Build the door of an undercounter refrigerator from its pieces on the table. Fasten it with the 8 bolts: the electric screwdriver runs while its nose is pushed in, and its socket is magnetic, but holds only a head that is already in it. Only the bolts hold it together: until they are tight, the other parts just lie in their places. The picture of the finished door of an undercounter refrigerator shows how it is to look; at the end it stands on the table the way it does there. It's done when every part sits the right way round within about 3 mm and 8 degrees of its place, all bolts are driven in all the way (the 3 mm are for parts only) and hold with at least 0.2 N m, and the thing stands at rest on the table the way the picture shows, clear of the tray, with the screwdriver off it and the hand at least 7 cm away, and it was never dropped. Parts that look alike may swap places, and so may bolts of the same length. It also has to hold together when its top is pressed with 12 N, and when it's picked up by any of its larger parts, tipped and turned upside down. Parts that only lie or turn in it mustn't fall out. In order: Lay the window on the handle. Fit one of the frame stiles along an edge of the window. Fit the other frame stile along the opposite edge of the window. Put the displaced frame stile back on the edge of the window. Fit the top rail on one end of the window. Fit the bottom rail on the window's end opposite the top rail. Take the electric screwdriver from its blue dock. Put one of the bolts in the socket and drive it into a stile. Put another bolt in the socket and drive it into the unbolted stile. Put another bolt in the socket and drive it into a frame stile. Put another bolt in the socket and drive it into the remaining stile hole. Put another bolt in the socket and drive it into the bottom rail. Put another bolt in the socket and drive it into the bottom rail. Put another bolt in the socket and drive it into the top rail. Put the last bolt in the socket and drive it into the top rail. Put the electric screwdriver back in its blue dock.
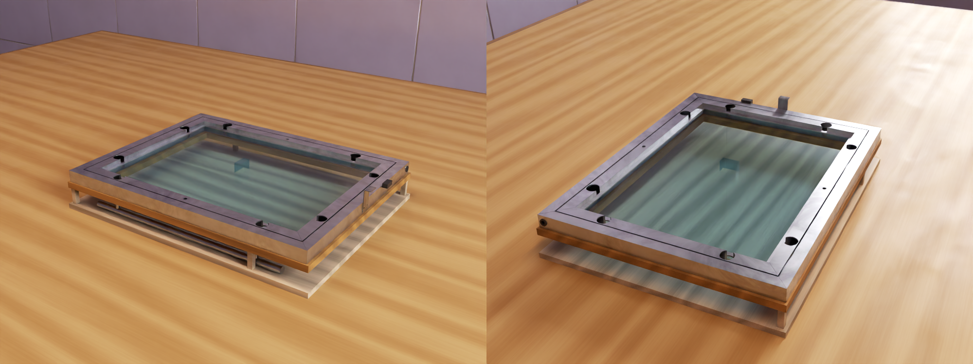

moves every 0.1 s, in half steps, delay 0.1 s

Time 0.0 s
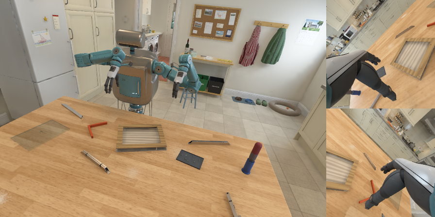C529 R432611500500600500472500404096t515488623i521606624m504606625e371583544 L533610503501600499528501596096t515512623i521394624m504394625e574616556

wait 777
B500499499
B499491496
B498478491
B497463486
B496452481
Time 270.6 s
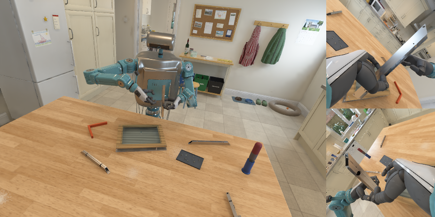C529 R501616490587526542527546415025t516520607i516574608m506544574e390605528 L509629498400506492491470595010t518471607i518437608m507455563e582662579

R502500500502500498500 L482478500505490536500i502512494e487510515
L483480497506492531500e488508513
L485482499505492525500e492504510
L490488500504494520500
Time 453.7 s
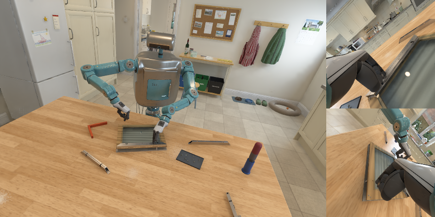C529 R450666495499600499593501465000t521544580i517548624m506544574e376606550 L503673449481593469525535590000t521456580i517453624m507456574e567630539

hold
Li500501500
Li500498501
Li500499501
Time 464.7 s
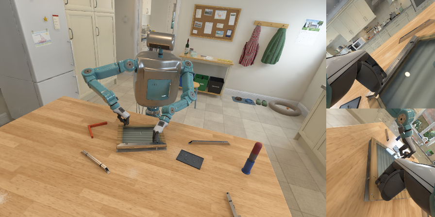C529 R450674493500600500593500465000t521544580i517547624m506544574e378612548 L503673449481593469526535590000t521456580i519461620m507456574e564634542

hold
hold
hold
Ri499503501 Li500501500
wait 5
Ri499504501 Li499500500
Li500499500
hold
Li499499501
Ri499505501
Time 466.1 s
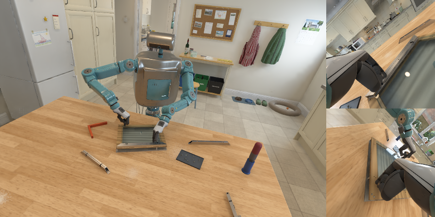C529 R450674493500600500593500465000t521544580i517547624m506544574e378612548 L503673449481593469526535590000t521456580i519461621m507456574e564634542

hold
Li499498501
Ri499506502 Li499496501
Li498495501
Li498494502
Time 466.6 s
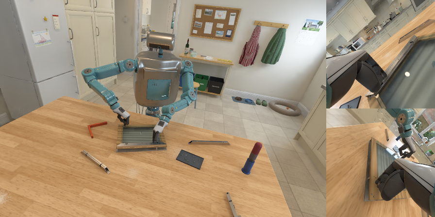C529 R450674493500600500593500465000t521544580i517548625m506544574e378612548 L503673449481593469526535590000t521457581i518458622m507456574e564635542

Ri499505501 Li498494501
Li498494501
Ri499503501 Li498493502
Ri498508502 Li498493502
Li498492502
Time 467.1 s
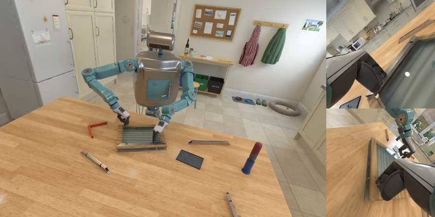C529 R450674493500600500593500465000t521544580i517549625m506544574e378612548 L503673449481593469526535590000t521457581i518457623m507456574e564635542

Ri499503501 Li497492502
Ri499503501 Li497491502
Li497490503
Ri499503501
L504518497i497489503
R501500494i499502501 L504518497i498492502
hold
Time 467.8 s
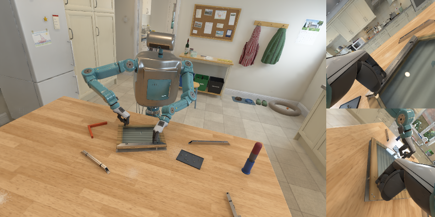C529 R450674493500600500594500465000t521544580i517549625m506544574e378612548 L503673449481593469526535590000t521456580i518455623m507456574e564635542

R499502496
R498502500i500501500 Li497491502
R496502503
R499502504i500501501 Li497490503
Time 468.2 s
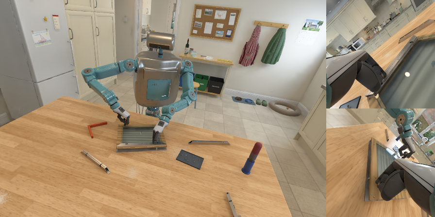C529 R450674493500600500593500464000t521544580i517549624m506544574e377611549 L503673449481593469526535590000t521456580i518456623m507456574e564635542

R499502504i500498500
Ri500497499 Li497489503
R500502500i500498500 L504518497i496487503
Li496487503
